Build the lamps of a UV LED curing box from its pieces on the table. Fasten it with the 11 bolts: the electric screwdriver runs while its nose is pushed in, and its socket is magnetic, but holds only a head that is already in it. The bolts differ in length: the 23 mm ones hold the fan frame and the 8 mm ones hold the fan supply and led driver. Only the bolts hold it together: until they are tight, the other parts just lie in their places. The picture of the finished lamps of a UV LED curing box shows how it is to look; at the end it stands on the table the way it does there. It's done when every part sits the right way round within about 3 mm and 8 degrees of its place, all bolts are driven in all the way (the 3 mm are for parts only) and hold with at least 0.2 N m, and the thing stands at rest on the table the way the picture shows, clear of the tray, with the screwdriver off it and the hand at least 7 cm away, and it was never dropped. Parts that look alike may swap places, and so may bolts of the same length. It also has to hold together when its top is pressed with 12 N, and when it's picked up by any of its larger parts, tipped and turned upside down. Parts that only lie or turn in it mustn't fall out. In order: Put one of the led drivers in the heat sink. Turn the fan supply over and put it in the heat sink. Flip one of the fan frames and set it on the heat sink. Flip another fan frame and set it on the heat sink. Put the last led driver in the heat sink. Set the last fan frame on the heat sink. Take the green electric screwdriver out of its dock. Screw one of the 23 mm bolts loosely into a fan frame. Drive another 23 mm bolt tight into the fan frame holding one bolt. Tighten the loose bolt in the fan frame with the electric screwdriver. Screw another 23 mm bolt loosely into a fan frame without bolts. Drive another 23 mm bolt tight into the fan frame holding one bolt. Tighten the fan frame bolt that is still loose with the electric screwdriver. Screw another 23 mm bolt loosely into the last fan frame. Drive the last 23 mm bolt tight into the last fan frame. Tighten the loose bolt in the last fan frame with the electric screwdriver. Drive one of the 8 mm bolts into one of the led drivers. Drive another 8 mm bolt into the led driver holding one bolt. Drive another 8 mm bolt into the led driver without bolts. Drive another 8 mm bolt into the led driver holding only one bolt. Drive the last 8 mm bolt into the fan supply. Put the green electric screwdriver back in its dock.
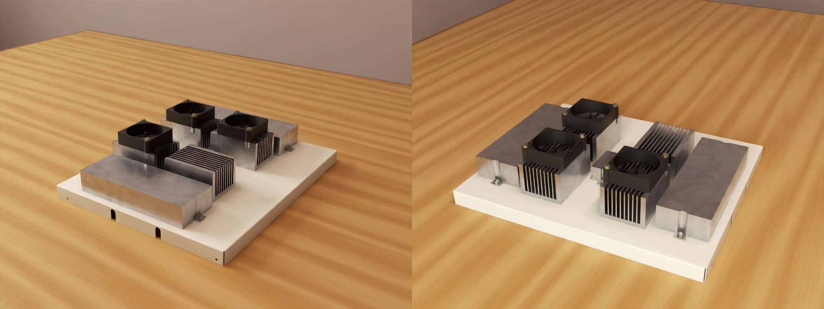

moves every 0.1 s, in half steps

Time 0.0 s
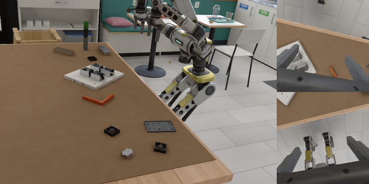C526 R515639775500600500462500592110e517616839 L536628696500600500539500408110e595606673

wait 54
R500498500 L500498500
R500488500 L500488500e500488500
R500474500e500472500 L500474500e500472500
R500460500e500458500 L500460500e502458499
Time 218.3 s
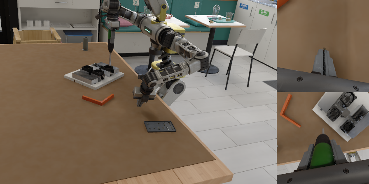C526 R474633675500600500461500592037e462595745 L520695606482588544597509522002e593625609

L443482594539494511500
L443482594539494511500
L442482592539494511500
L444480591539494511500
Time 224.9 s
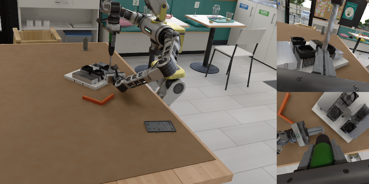C526 R475638676499600500461500592037e460597745 L475678677461500592592500539001e551637605

hold
L500498500501500502500
hold
hold
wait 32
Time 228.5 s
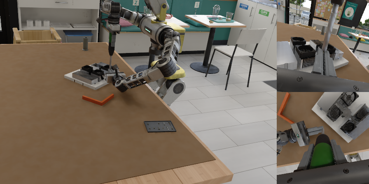C526 R475638676499600500461500592037e460597745 L475678677461500592592500539002e551637605

L501500502500500500514
L501500502500500500511
hold
hold
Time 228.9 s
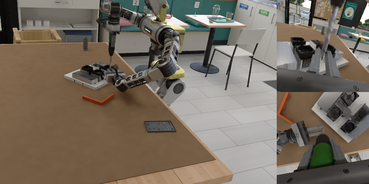C526 R475638676499600500461500592037e460597745 L475678677461500592592500539013e551637605

L500502497
R500494500 L502502496
R500492506 L506500489
R499488514 L512500477
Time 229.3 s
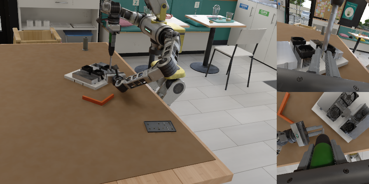C526 R475638676499600500461500592037e460597746 L476678676461500592592500539013e552637605

R495488534 L520502462496500498500
R490490559e479492555 L531506447489500496500e535472491
R486494578 L542510438482500494500
R483498591 L551512430474500494500
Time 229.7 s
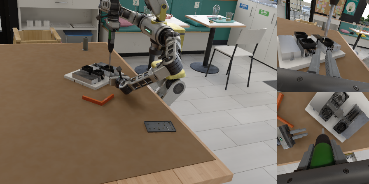C526 R473636688499600499461500592037e456596757 L482680665461508592592501539013e560632603

R484500595 L558516424468500491500
R485500600 L561518421467502489500
R486502594 L563518420467502489503
R486508578e494510579 L561516418467502489500
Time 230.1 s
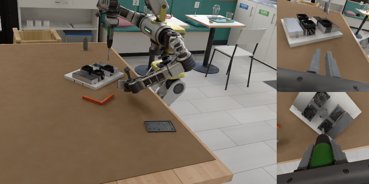C526 R469637709499600499462500592037e451598777 L496683647463533587592504538016e576626604

R489512557 L561516418467502489497
R495514534 L561518418467502489500
R499510514 L561518418467504489500
L563518417467504489500
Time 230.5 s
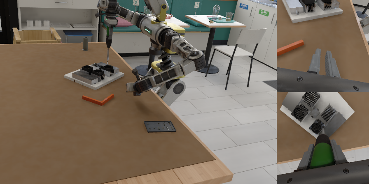C526 R468640718499600500461500592037e450601786 L509687629468557576593505536013e589624607

L562518415467502489500
R500498500 L560516417467502489500
L560516417467504489497
L563516417465504487508e527504513
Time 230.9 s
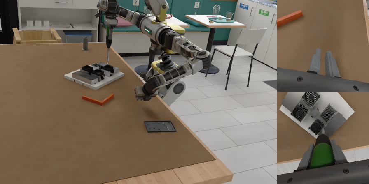C526 R468640718499600500461500592037e450601786 L523691611475576560594506533009e596624610

L564514415465504487500
L563510414467504489500
L563512414468504488500
L562514415467504486500e515504508
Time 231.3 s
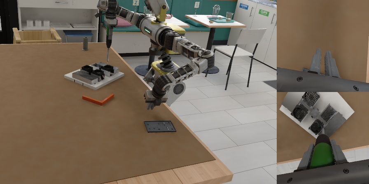C526 R468640718499600500461500592037e450601786 L536693594482589542595505529011e601624613

Re500494503 L562512415467504486503
L564512415468504488500e512502508
L563512417467504489497
L559512418468502488500
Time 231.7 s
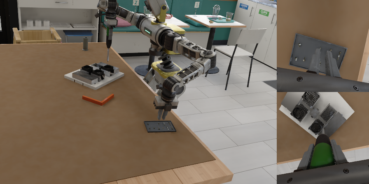C526 R468641718499600500461500592037e451602786 L550696576492598519597503526014e604625614

L549508431474502488500
L534506450481502493500
L519504470489502496500
L508502488
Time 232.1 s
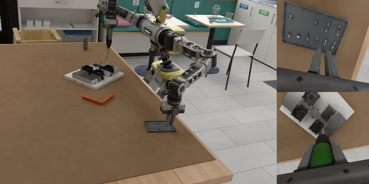C526 R468640718499600500461500592037e451601786 L560698562500600501597500524011e604624614

L502500496497500500500
L500500500499500498503
L498500501500500500500
L498500501500500500497
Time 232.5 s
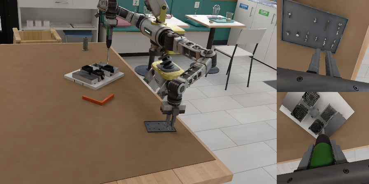C526 R468640718499600500461500592037e451601786 L560698561500600500597500524014e604624614

hold
hold
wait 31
R500500500 L500502503
R500504500 L498506507
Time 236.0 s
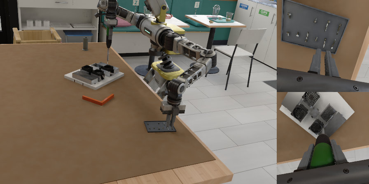C526 R467640718499600500461500592037e451601786 L560698562500600500597500524010e604624614

R500508500 L496512511
R500508500 L497516515
R500508500 L499518514
R500508500 L498518510
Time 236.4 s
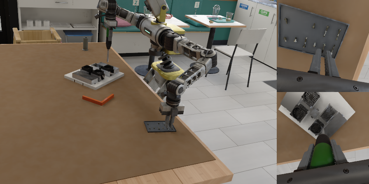C526 R467642718499600500461500592037e450602786 L559701564500600500597500524010e605624615

R498506501 L498516504
L498514501
R499498498 L500510500
L500506500
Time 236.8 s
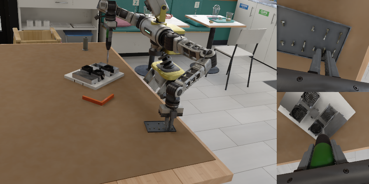C526 R467644718499600500461500592037e450603786 L559704565500600500597500524010e604624614

R502498499
hold
hold
R501496502
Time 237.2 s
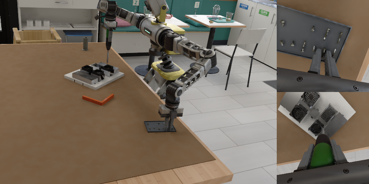C526 R467644717499600500461500592037e450603786 L559704565500600500597500524010e604624614

hold
hold
hold
hold
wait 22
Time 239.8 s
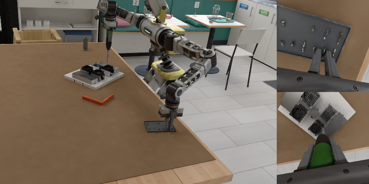C526 R467644718499600500461500592037e450603786 L559704565500600500597500524010e604624614

L500500500500500500497
R500498500
R500500500 L502500499500500500497
R500504500
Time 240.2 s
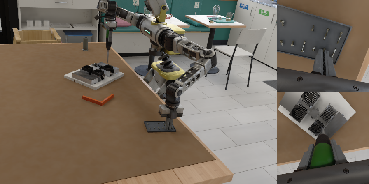C526 R467644718499600500461500592037e450603786 L559704565500600500597500524002e604624614

R500506500 L500500500
R498508501
R500508500
R500504500 L500500500500500500508
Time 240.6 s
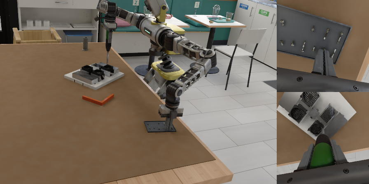C526 R467646718499600500461500592037e450604786 L559704565500600500597500524002e604624614

R500502500
hold
L501498502
L500492500
L500484500
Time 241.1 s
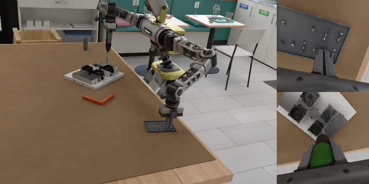C526 R467646718499600500461500592037e450605786 L559704565500600500597500524002e604624614

L500482500
L500484500
L499490498
hold
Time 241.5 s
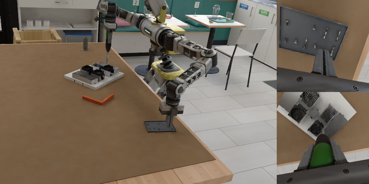C526 R467646718499600500461500592037e450605786 L559700565500600500597500524002e605623615

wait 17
R500498500
R500496500
R502494499
hold
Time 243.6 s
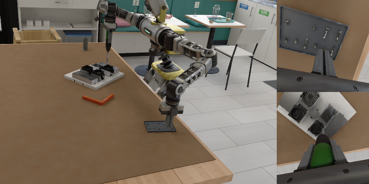C526 R467646718499600500461500592037e450604786 L559700565500600500597500524002e605623615

R502498499
R502502499
R502502499
R500500500
R500500500
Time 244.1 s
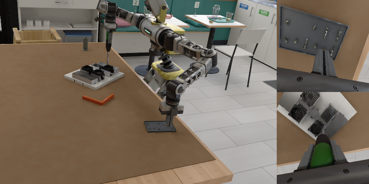C526 R467647717499600500461500592037e450605786 L559700565500600500597500524002e605623615

hold
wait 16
L497500505501500502500
R500502500 L487498519505500503500
R500504500 L474494538514498507500
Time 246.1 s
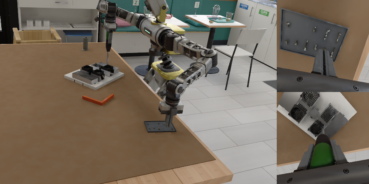C526 R467647717499600500461500592037e450605786 L558700567499600502597501524002e605623615

R500508500 L457492561523498509500
R500510500 L443490578528498511500
L435488587532496512500e493508495
R500506500 L432486590535496513500
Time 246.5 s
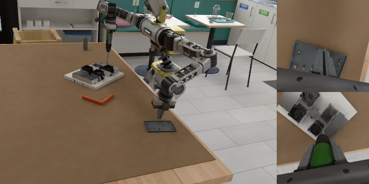C526 R467647717499600500461500592037e450605786 L548698580492598518597503526002e604624614

R499506498 L432484590535498513500
R499506498499500498500 L432484590535498513500
R500506500 L434484589535496513500
L435484590535496513500
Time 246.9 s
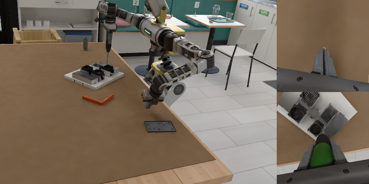C526 R467648717499600500462500592037e450606786 L531694603481587545595505529002e600624612

L435484590535496513500
L434484589535498513500
L435484587533498511500
L435482587533496511500
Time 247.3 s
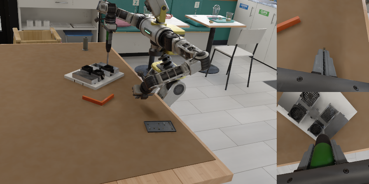C526 R467648717499600500462500592037e450606786 L517691622473571565594505533002e594625609

L435480587535496513500
L435480587535498513500
L433480587533498511500e446504483
L434480586533498511500
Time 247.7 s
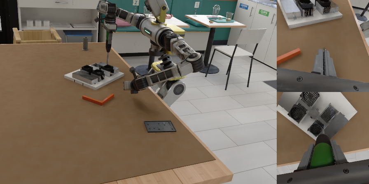C526 R467648717499600500461500592037e450605786 L502686642467549581593504536002e584627605

L436482585533498511500e434510485
L434482583533498511500
L433478581535498513500
L439480582535498510500
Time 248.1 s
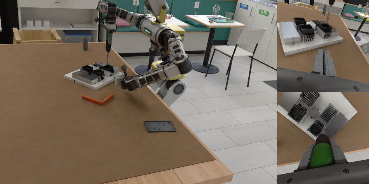C526 R467648717499600500462500592037e450605786 L488682661463524590593502537002e569631603

L440482578532498509500
L445484568528498511500e436536508
L461488550519498507500
L477494528511500504500
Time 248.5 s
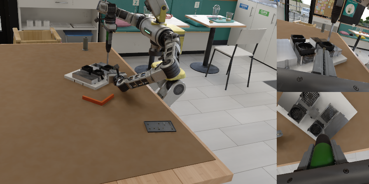C526 R467648717499600500462500592037e450606786 L477679675462504592592500538002e555639605

L491498511
L497500503501500502500
L500500500
hold
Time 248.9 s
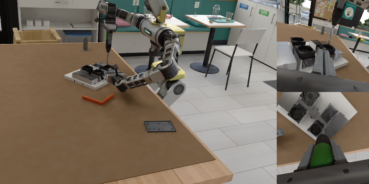C526 R467648717499600500462500592037e450606786 L475678677462500592592500538002e553640605

hold
hold
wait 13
R500500500
R502494499
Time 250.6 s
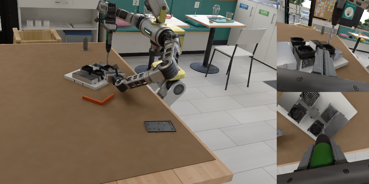C526 R467648717499600500462500592037e450606786 L475678677462500592592501538002e554640605

R502488496
R502480487
R505468469
R507466449
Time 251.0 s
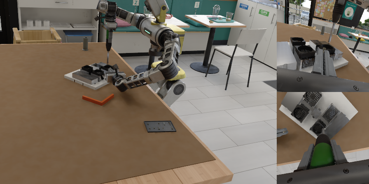C526 R468645715500600499462500592037e450604783 L475678677462500592592500538002e554640605

R510468428e510470428
R512466416
R512466413
R511466411
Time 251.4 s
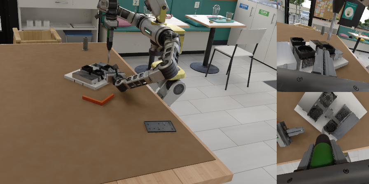C526 R470637697500600500462500592037e453598765 L475678677462500592592501538002e553640605

R512466410
R513472417
R511482433
R508492451
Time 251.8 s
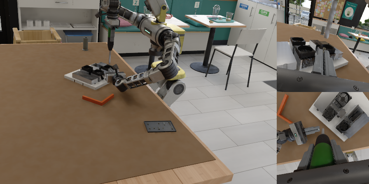C526 R473632679500600500462500592037e461595748 L475678677462500592592500538002e553640605

R503502473
R501506489
hold
hold
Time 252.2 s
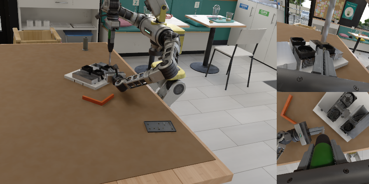C526 R473633675500600499462501592037e462595745 L475678677462500592592500538002e553640605

hold
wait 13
R503502500
R505506503
R507510505
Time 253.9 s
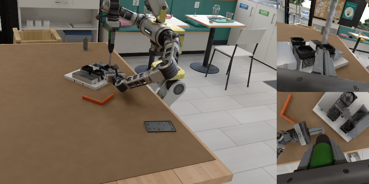C526 R474633675500600499462501592037e462596745 L475678677462500592592500538002e553640605

R507512505
R504512502 L500498500
R502512499
R500510500
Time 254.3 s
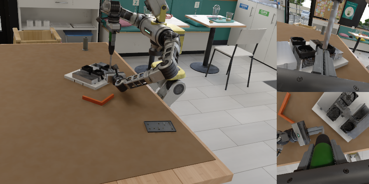C526 R475637676500600500462500592037e461597745 L475678677461501592592500539002e553640605

R500510500
R501512502
R501510502
R500508500 L500494500503500500508
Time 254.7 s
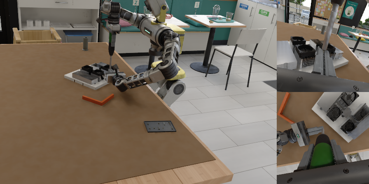C526 R475638676499600499462500592037e461598746 L475678677461501592592500539001e553640605

L500494500503500500508
hold
R501504502500500500500
hold
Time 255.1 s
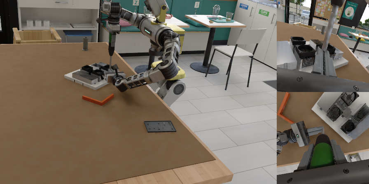C526 R475638676499600499461500592037e461598745 L475678677461501592592500539002e553640605

L500496500501500502508
hold
hold
R502500499
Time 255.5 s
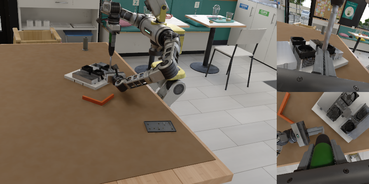C526 R475638676499600499462500592037e461598746 L475678677461501592592500539001e553640605

R502498499
R503498500
R501498502
hold
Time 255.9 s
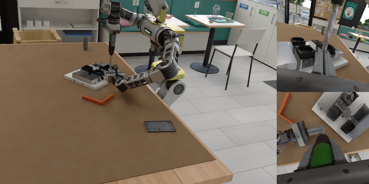C526 R475637676499600499462500592037e461597745 L475678677461500592592500539002e554640605

hold
hold
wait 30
L500500500500500500515
L500500500500500500511
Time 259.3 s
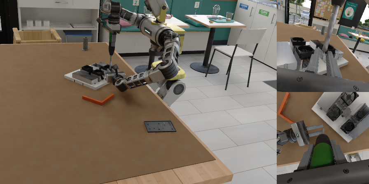C526 R475638676499600500461500592037e461597745 L475678677462500592592500538016e553640605

hold
hold
hold
R500496500 L502500496
R500492503 L507500486
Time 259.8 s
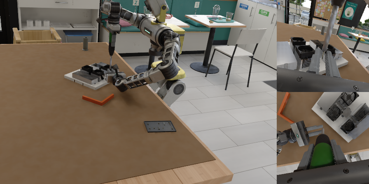C526 R475638676499600499462500592037e461598745 L475678676462500592592500538013e554640605

R499488508 L512500474
R497488524 L521504460494500500500
R492492546 L532508449486500496500
R489494567e474494562 L544512438478500495500
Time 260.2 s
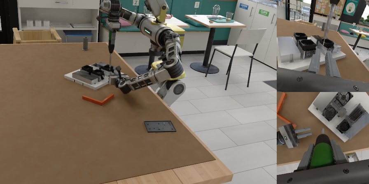C526 R474636684499600499461500592037e458597751 L481679666461507592592501539013e560637604

R488498579 L555516429471502494500
R490504577 L561518424467502492500
R491510566 L564520421462502490500
R492512546 L566520420461504491503
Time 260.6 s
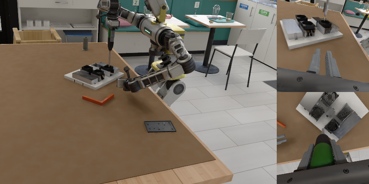C526 R471638699499600499462501592037e453598766 L495683649464534587593506537013e575629604

R497512524 L564520418464504492500
R499510508 L563520420464504492500
L564520418462504490497
L564518418462504490500
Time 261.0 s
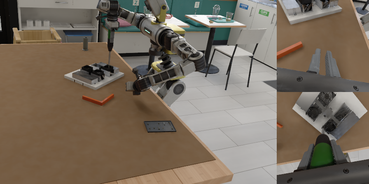C526 R471640701499600499462500592037e452600769 L509688631469559575594509532013e588626607

L563518417462504490500
L563518414462504490497e538500517
L563516414462506490500
L564514415464506489500
